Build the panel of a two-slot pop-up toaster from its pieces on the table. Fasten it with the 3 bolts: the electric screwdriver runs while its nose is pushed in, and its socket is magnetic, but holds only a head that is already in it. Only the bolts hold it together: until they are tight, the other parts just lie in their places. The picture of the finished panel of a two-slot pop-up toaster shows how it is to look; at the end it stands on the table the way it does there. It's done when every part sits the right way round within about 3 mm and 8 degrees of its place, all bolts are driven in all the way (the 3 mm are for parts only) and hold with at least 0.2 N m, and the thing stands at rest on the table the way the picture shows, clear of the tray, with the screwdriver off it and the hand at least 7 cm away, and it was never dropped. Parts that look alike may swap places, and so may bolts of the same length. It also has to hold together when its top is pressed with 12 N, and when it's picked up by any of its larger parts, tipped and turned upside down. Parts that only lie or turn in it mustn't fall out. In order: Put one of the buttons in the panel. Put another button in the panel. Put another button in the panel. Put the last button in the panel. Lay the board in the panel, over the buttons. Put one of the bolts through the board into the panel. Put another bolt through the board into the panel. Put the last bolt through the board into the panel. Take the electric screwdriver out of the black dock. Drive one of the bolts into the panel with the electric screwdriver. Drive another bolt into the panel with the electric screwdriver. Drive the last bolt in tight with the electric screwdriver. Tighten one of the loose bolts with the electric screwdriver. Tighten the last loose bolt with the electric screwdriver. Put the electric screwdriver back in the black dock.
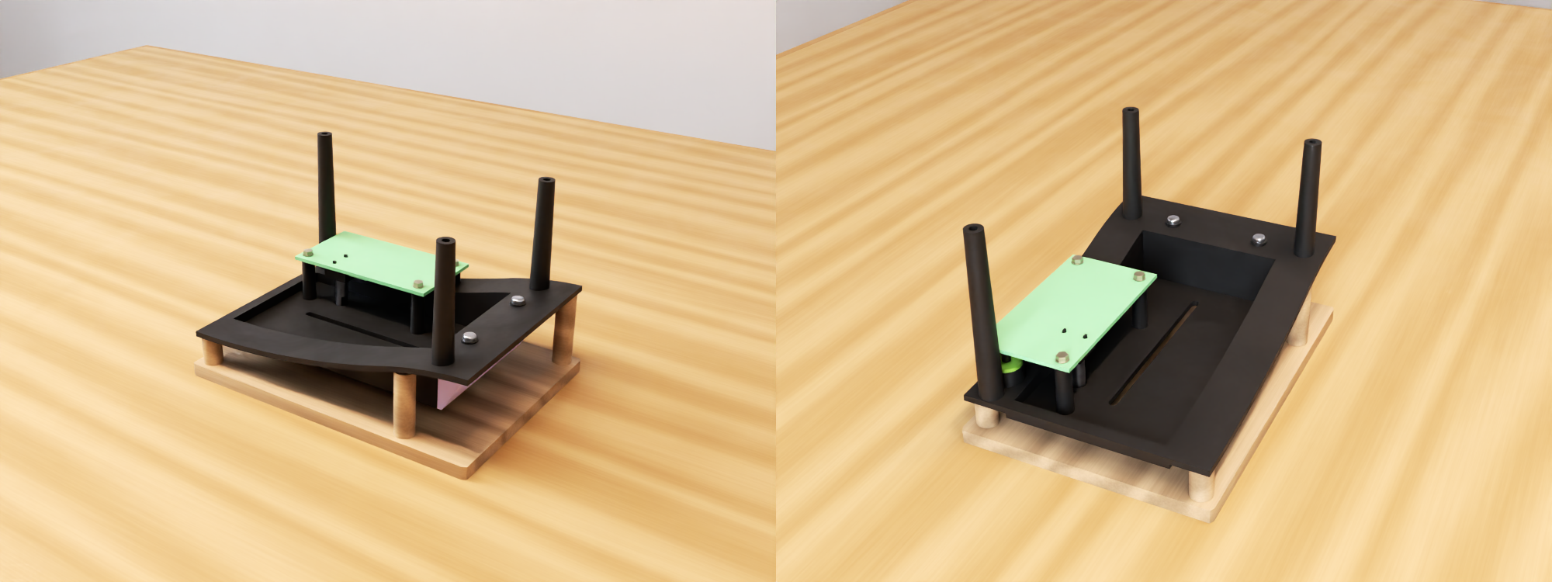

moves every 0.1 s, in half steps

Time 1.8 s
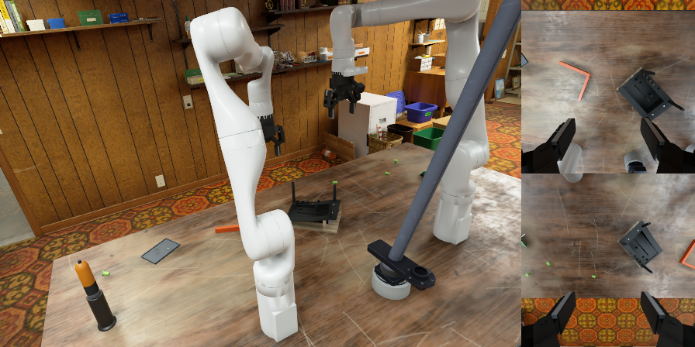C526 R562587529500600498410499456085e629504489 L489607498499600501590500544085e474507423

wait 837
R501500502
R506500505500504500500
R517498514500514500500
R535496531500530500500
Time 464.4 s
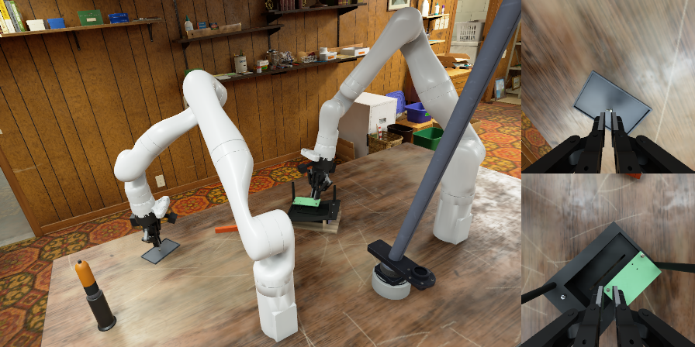C526 R532654506476597490458499591012e600515504 L390666473499599515501515401008e454541467

L499494502508438491500
L501494504507438489500e507508510
L499494502507438489500
L499496504507440489500
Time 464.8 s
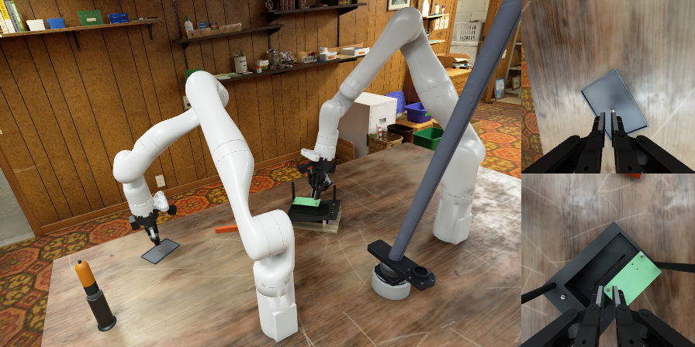C526 R532654506476597490458499591012e600515504 L389665474499598520546518413008e455543468

L499496504507440489500
L501496504507440488500
L501494504508440485500e502508508
L499494504508440485500
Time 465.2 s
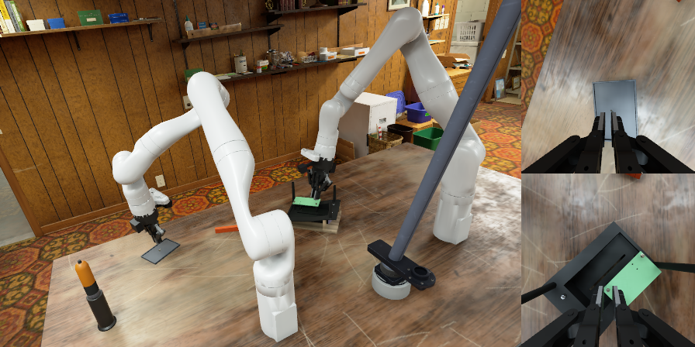C526 R532654506476597490458499591012e600515504 L389664475498597525581516443008e456543469

L499496504508440485500
L500496506508440485500
L499498504508442485500
L499498504508444485500
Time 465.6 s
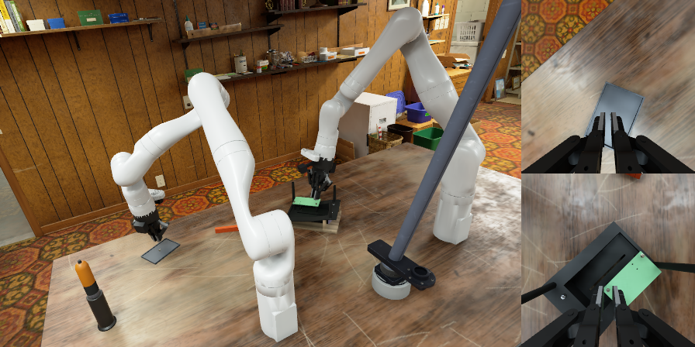C526 R532654506476597490458499591012e600515504 L389663476497596529598508483008e456544470

L499500502508446485500e497508505
L499500502507458488500
L501502502503476491500
L500502500501488496500
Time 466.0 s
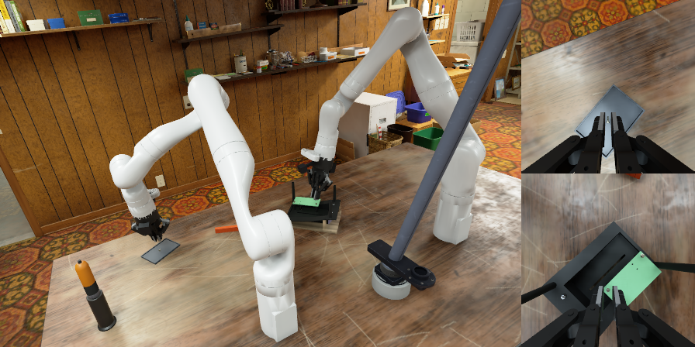C526 R532654506476597490458499591012e600515504 L389663476497595531599500510008e455545471

L500500500
hold
hold
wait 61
L500502500
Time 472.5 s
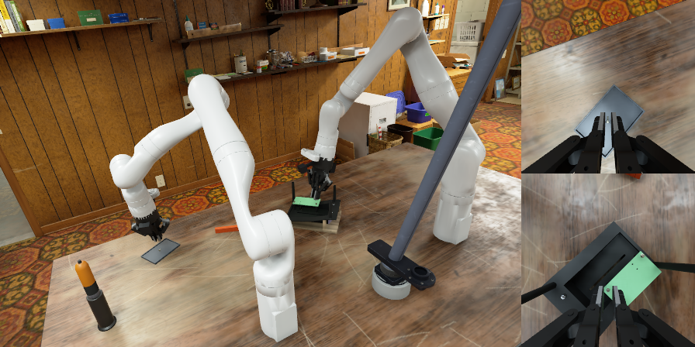C526 R532654506476597490458499591012e600515504 L389663476496595531599500511008e455545471

L500504500496500499500
L500510500487502500500
L501516502479504498500
L501524502470502497500
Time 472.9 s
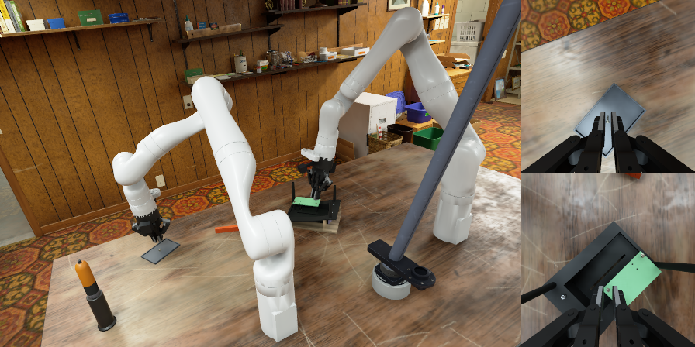C526 R532654506476597490458499591012e600515504 L389665476497597523600500510008e457549474

L499526502468502497500
L501524504470504499500
L498522501479502498500
L501520502487502498500
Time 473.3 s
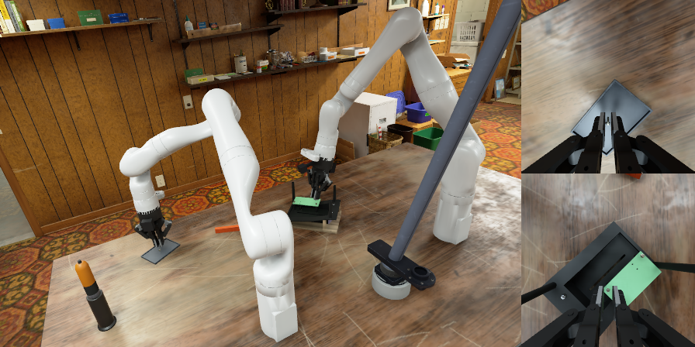C526 R532654506476597490458499591012e600515504 L389670477499600504600500508008e461559481

L499514498
L501510502
L500508500
L500508500
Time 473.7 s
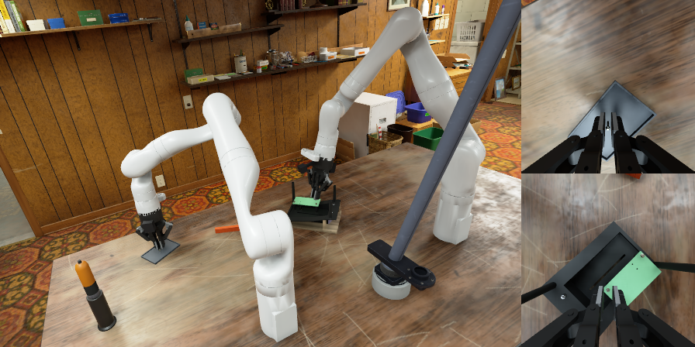C526 R532654506476597490458499591012e600515504 L389673477500600501600500507008e461561482

L498504501
L500504500
L500504500
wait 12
L500504500500500500495
hold
hold
